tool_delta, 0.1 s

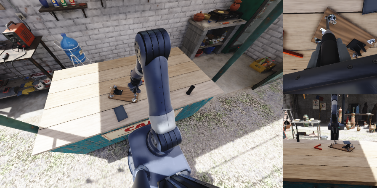R -60 663 501, -12 98 17, -82 0 -57, 32. Base. Camera 1604, 0 82 57, 100 0 0

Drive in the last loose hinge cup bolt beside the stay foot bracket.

R501500503500500500468 B500500500
